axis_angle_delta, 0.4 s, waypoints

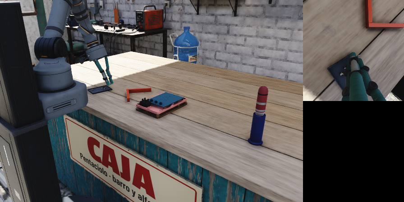R 447 181 803, 12 -35 -93, 2 -93 36, 12. Base. Camera -362 -892 1242, 67 63 -38, 68 -73 -2

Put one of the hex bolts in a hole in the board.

position: 1.8 -1.2 0.2; rotation: -0.37 0.31 0.87 34.1; gripper: 0.7
